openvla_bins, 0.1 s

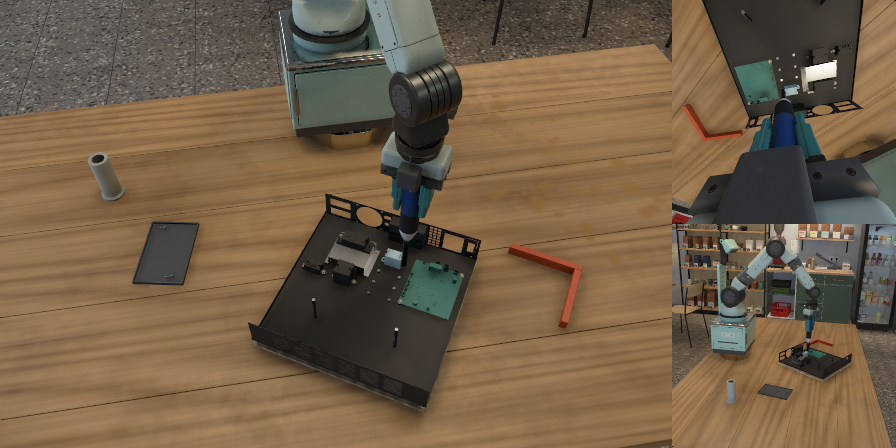R 121 -33 933, 2 62 78, -92 -30 26, 32. Camera 892, -2 -64 -76

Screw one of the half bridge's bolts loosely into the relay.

127 127 129 128 128 128 2
